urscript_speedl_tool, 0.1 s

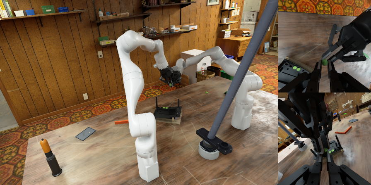R 208 545 1202, -43 22 -87, -76 43 49, 10. L 184 511 1179, 32 93 16, 87 -36 35, 15. Camera 708, -4 44 90, 100 9 0

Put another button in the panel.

speedl(in_tool([0.000, 0.000, 0.000, 0.00, 0.00, 0.00]), a=5) # right
rq_move(179) # right
speedl(in_tool([0.000, 0.000, 0.000, 0.00, 0.00, 0.00]), a=5) # left
rq_move(254) # left
